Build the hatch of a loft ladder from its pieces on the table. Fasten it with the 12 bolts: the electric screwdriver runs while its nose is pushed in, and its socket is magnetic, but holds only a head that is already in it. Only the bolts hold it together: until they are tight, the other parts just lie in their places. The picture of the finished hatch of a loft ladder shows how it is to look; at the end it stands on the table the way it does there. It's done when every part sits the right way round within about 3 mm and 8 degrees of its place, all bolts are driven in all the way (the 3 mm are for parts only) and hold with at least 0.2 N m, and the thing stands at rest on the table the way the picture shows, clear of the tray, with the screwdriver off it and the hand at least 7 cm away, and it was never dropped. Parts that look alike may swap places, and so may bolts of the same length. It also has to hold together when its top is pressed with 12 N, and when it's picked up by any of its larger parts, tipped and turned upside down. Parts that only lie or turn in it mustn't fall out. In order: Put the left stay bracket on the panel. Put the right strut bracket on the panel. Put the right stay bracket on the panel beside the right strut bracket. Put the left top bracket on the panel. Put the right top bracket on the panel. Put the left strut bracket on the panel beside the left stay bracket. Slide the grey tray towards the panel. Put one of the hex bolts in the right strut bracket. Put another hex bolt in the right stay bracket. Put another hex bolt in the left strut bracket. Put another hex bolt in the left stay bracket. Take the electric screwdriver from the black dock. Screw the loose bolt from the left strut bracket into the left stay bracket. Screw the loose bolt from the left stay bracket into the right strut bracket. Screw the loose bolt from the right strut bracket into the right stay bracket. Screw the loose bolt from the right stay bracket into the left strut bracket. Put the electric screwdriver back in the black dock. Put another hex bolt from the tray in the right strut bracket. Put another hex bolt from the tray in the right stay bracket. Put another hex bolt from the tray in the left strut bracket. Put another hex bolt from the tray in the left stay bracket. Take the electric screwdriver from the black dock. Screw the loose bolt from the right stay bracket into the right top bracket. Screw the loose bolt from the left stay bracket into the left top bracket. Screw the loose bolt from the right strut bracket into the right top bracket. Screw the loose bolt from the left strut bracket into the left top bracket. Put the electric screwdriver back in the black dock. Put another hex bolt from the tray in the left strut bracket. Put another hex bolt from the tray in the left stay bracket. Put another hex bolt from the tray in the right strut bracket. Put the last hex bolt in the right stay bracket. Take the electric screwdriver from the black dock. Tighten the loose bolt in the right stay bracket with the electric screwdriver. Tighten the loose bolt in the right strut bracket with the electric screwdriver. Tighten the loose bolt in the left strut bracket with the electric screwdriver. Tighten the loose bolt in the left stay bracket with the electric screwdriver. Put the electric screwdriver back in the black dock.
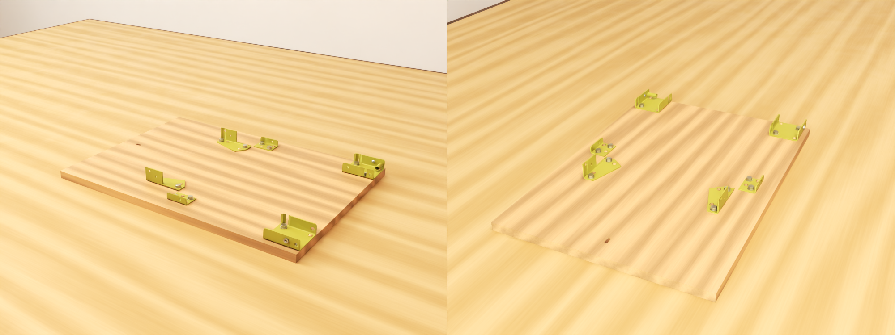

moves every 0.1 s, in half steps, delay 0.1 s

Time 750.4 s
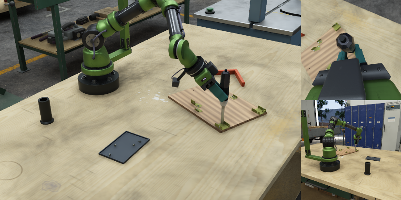C529 R555657539565576503504500400028e505589610

hold
hold
hold
hold
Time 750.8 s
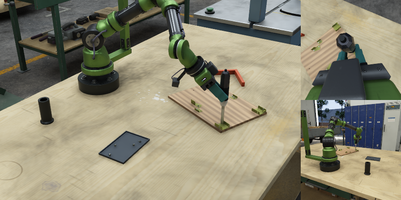C529 R555657539565576503504500400028e505589610

hold
hold
hold
hold
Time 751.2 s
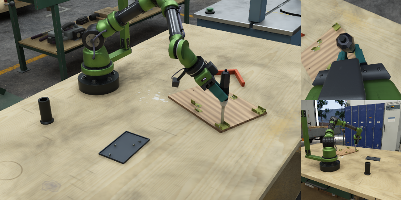C529 R555657539565576503504500400028e505589610

hold
hold
hold
hold
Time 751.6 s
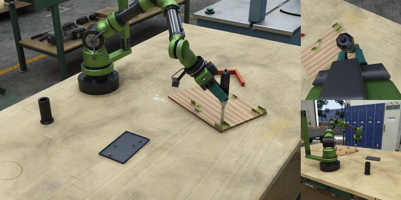C529 R555657539565576503504500400028e505589610

hold
hold
hold
hold
